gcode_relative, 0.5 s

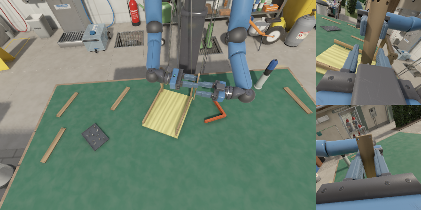R 477 86 249, 3 100 0, 99 -3 -17, 29. L 470 105 198, -1 -100 -1, -99 1 17, 44. Base. Camera 1017 67 802, -55 -19 -81, -24 97 -6

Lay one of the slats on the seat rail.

T1 G91 G1 X-7.2 Y-32.9 Z-12.1 A-12.6 B0.0 C0.0 S0.1
T2 G91 G1 X-5.4 Y49.4 Z-0.5 A1.5 B2.0 C0.2 S56.0
